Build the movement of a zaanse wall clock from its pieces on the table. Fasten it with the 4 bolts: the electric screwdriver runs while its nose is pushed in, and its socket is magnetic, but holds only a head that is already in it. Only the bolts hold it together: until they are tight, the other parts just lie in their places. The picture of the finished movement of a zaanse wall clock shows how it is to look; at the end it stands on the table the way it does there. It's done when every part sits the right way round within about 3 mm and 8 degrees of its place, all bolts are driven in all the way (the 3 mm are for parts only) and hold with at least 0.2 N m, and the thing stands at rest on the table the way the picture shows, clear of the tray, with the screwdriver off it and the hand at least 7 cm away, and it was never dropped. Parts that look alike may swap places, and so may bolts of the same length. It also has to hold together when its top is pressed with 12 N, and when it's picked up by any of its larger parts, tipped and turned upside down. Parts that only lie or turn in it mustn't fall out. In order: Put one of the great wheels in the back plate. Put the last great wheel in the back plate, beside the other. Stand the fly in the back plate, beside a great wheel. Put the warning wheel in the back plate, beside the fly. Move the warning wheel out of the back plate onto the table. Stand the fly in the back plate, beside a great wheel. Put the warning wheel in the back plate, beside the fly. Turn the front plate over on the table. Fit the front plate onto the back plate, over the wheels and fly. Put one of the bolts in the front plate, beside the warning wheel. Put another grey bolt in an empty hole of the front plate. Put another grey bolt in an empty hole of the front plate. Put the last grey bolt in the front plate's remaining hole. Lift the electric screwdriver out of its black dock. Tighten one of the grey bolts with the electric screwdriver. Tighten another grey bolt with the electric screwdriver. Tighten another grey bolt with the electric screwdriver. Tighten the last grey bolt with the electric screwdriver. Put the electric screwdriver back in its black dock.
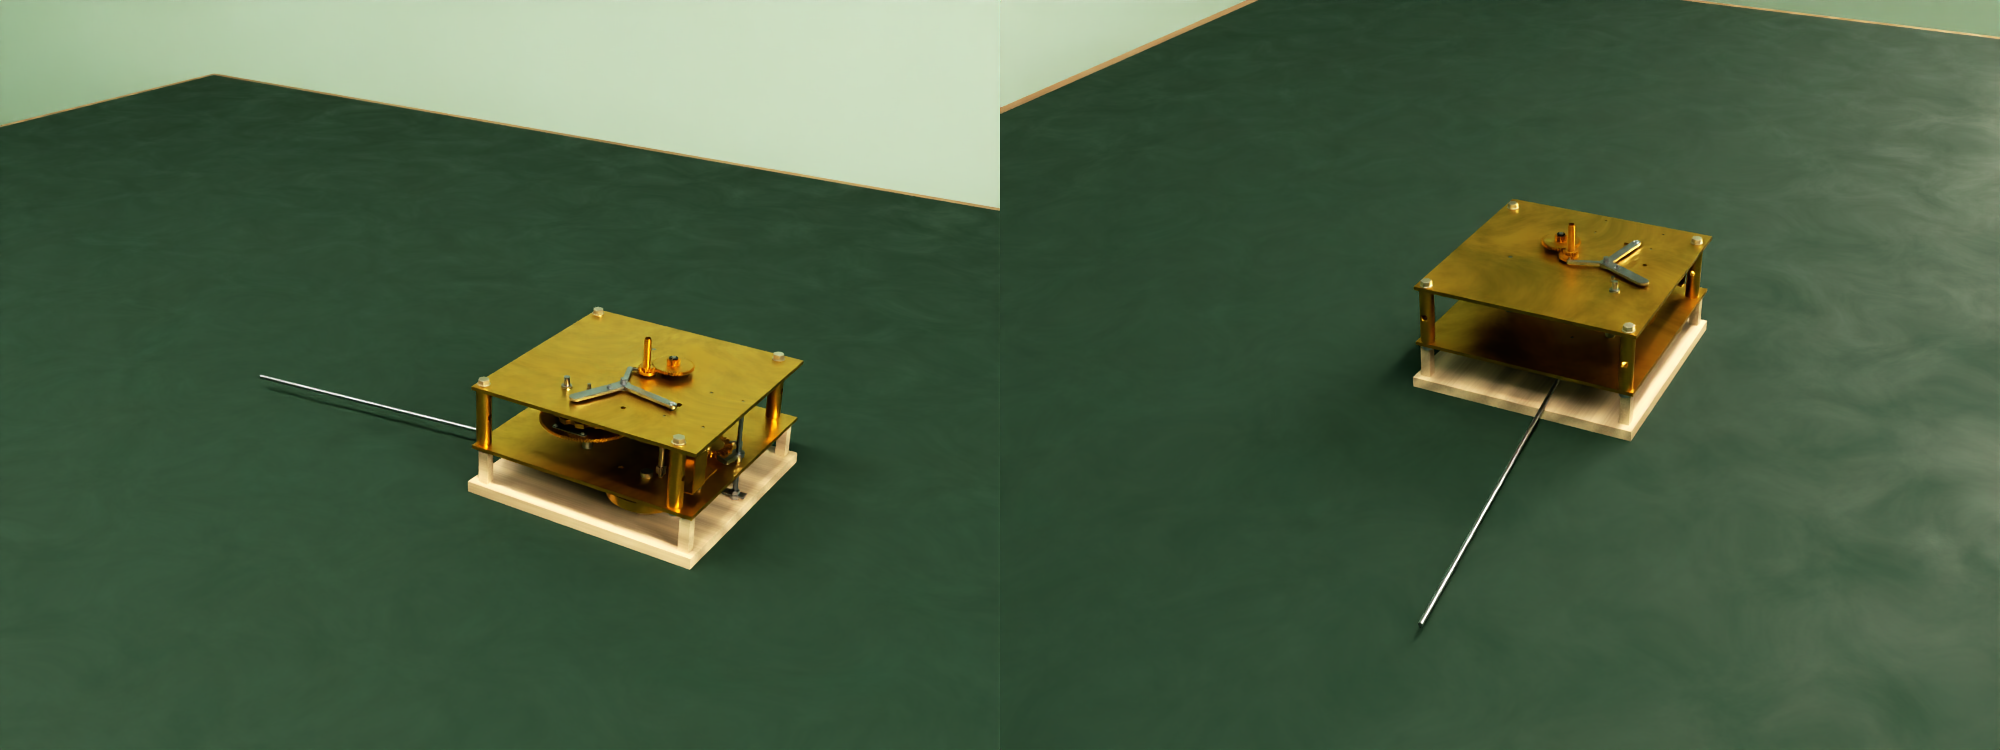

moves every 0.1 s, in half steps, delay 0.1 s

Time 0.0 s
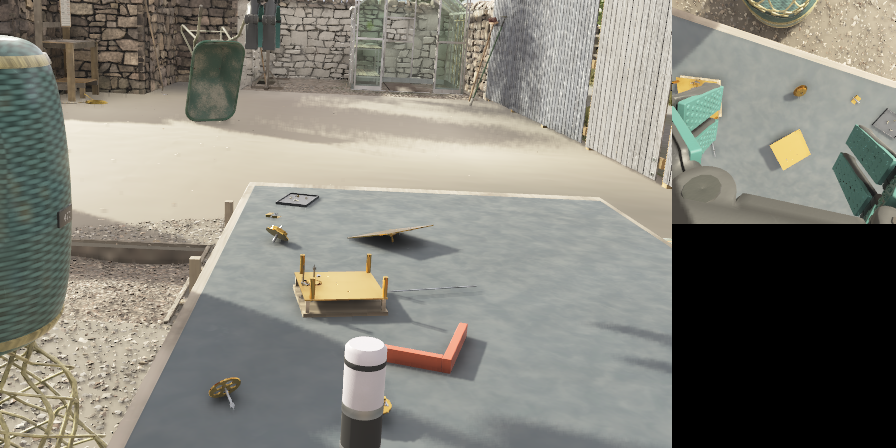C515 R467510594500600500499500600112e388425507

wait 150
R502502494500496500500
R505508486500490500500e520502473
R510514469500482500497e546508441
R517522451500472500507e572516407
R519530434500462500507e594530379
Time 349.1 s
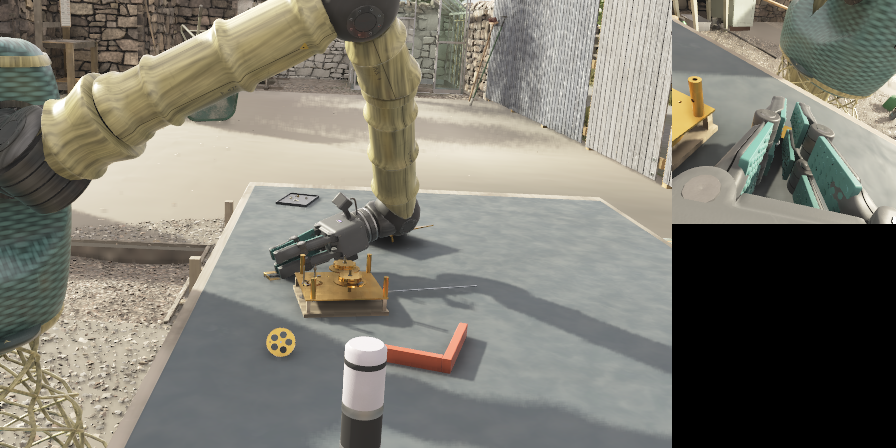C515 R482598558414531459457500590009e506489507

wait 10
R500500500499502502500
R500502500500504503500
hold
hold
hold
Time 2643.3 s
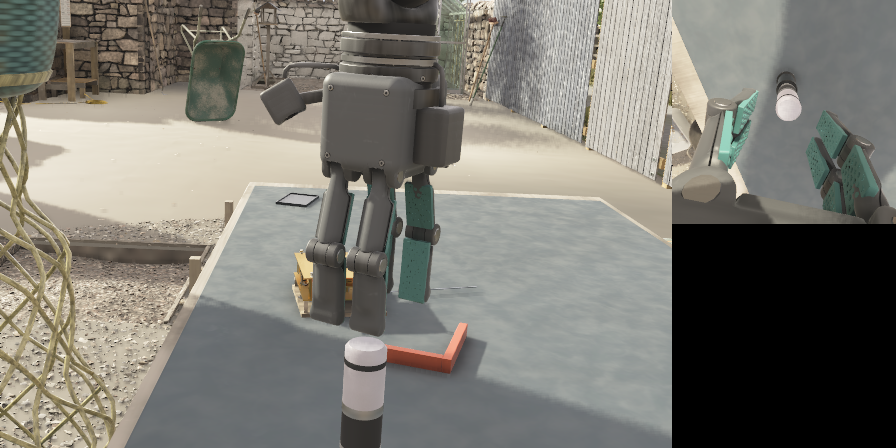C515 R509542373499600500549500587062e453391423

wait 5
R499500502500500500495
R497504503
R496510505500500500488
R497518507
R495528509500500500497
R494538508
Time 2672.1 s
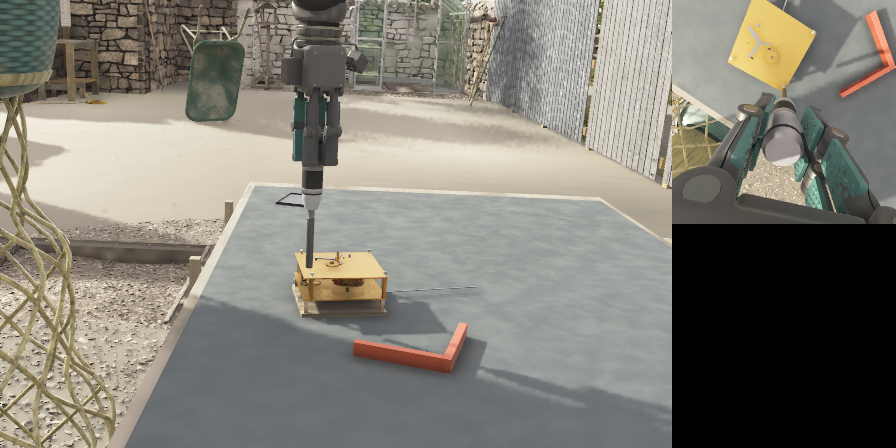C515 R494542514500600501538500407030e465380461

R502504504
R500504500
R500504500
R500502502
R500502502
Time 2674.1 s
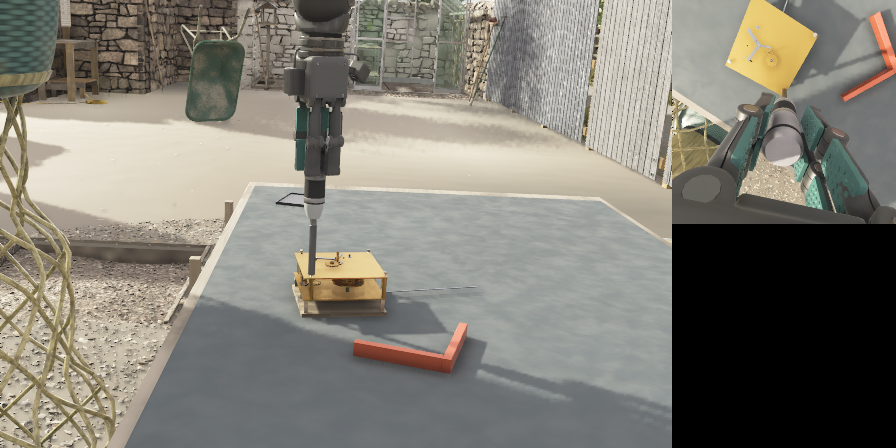C515 R495546515500600501538501407030e467383462

R500506500
hold
R500508500
hold
hold
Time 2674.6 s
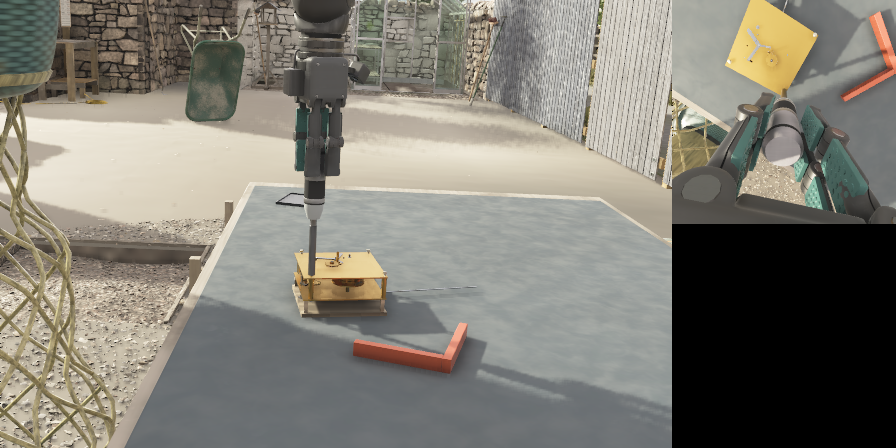C515 R495546515501600501538500407030e467383462

hold
hold
hold
R500508498
hold
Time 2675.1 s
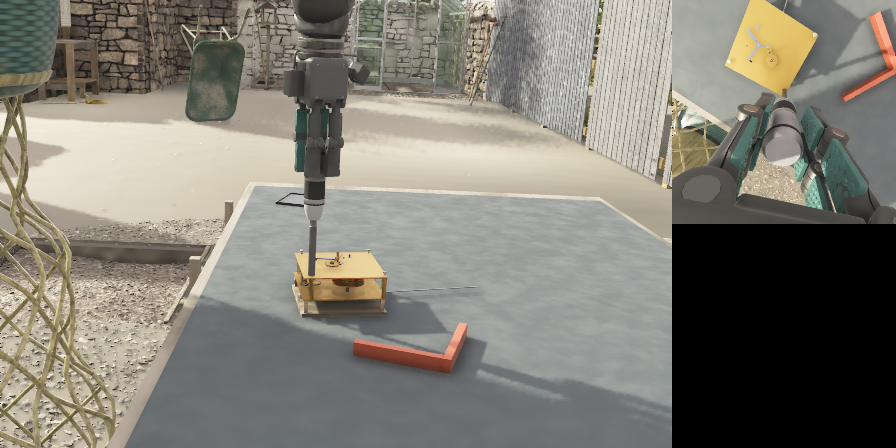C515 R495546515501600501538500407030e468383462

hold
hold
R500508500
hold
hold
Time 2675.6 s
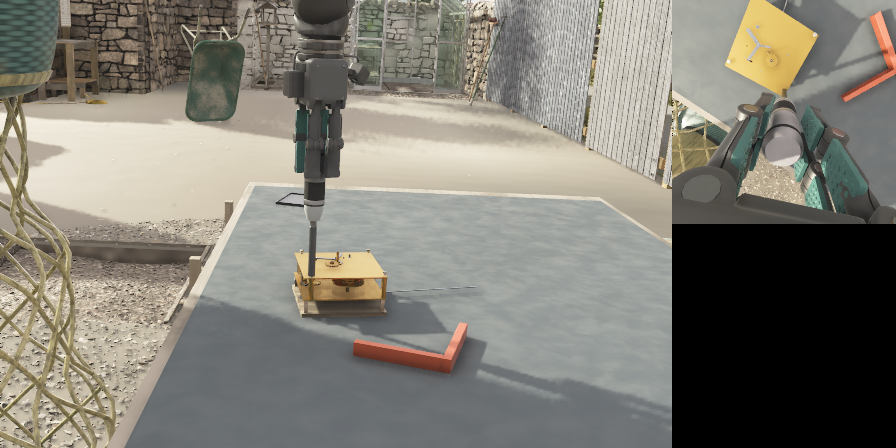C515 R495546514501600501538501407030e468384462

hold
R500508500
hold
hold
hold
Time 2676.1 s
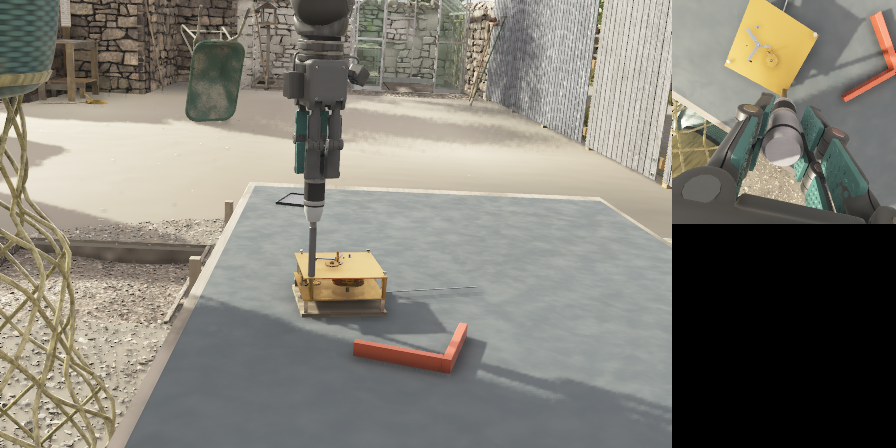C515 R495547515501600501538500407030e468384463

hold
hold
hold
hold
hold
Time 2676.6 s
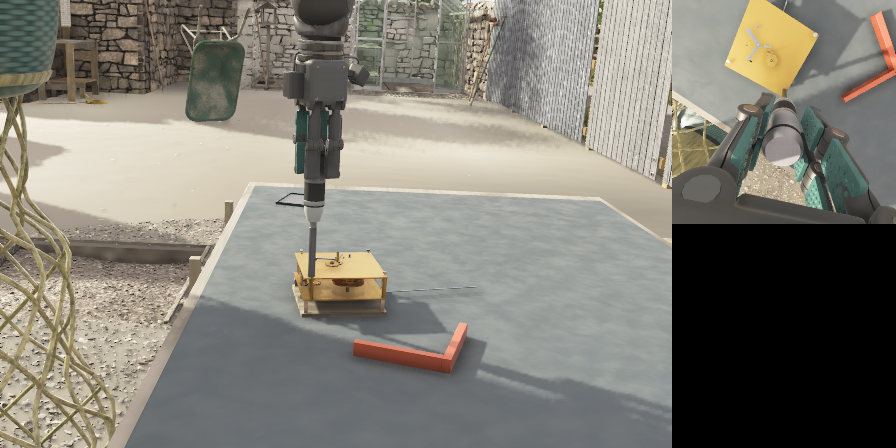C515 R495547515501600501538500408030e468384463

hold
hold
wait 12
R500502498
R500498498
R500498500
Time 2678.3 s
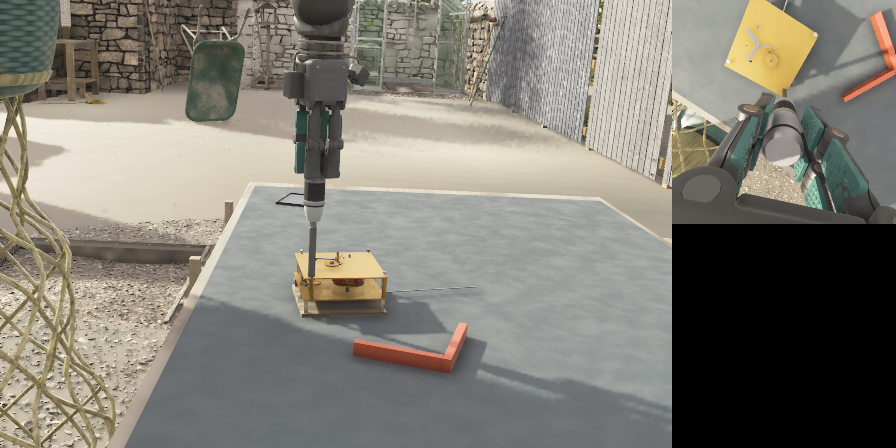C515 R495546515501600501538500407030e468384462

R500496500
R500494500
R500492500
R500490500
hold
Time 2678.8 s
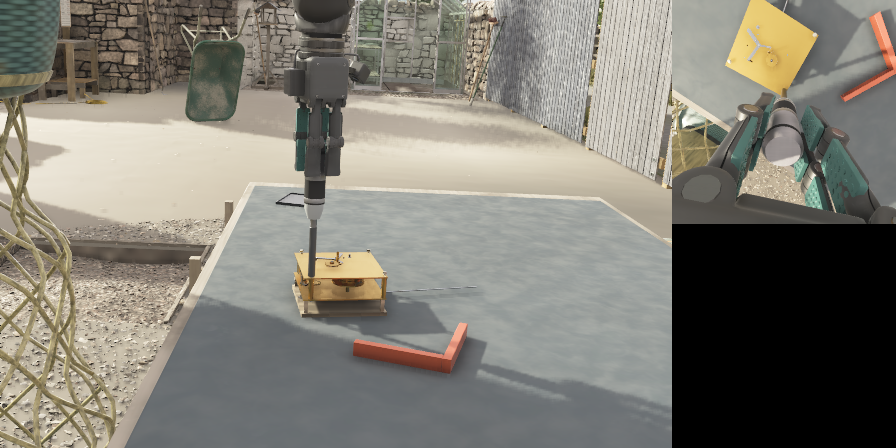C515 R495546514500600501538501407030e467383462

hold
R500498502
hold
hold
hold
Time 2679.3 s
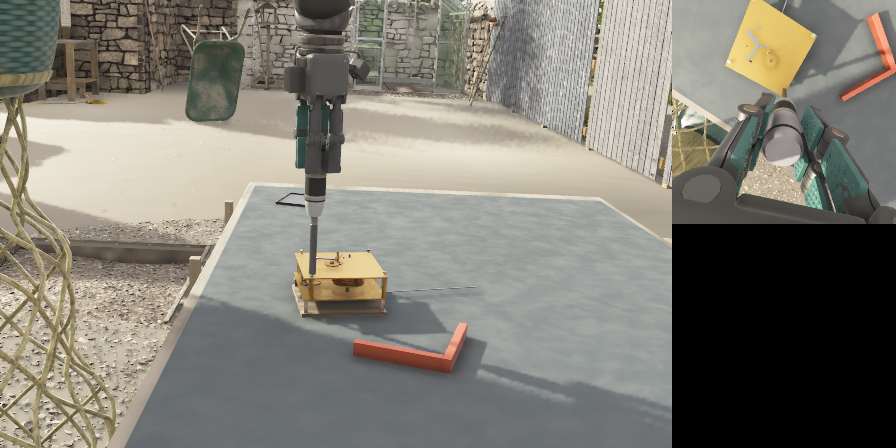C515 R495545514501600500538500407030e467382462

hold
hold
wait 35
R498496500
R498492500
R500486502
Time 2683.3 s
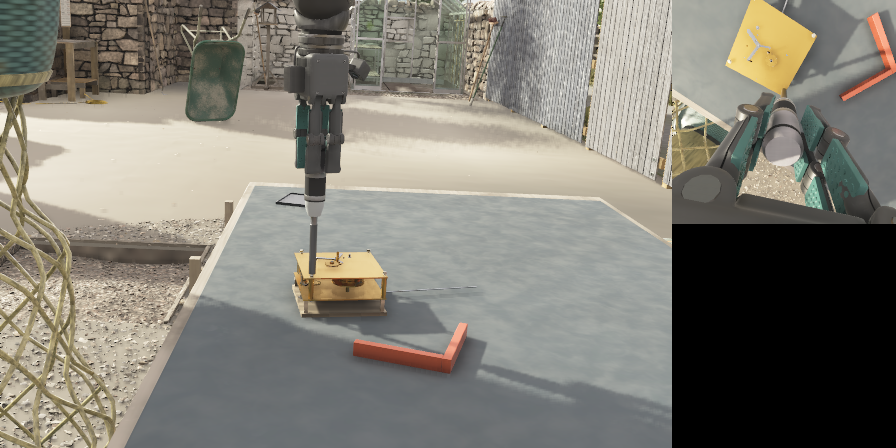C515 R495544514501600501538500407030e466382462

R500478502
R503474508
R510474519
R520478534
R532486553
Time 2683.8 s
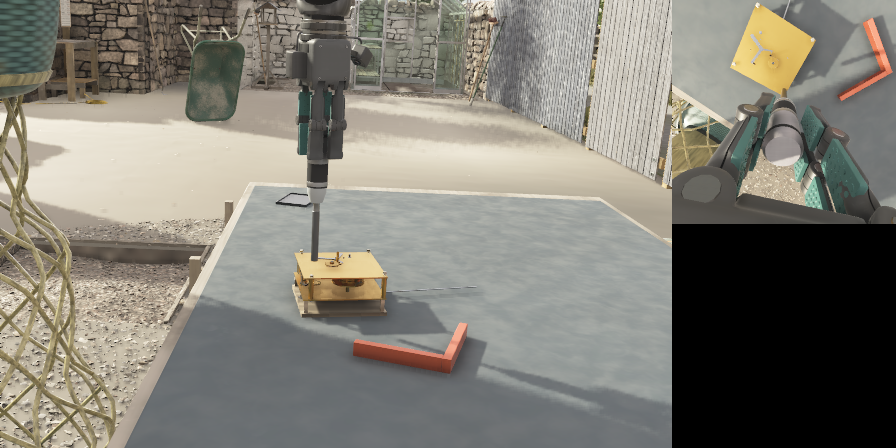C515 R496539516501600501538500407030e465380461

R543494568
R548498577
R548498579
R544502574
R537504563
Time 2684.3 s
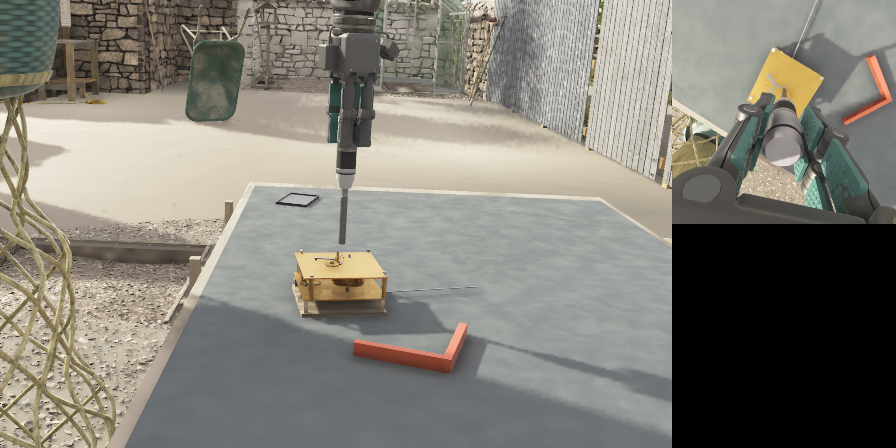C515 R508538535500600500538500407030e470385471

R527508545e517526526
R519510528
R509510513
R502506504
hold
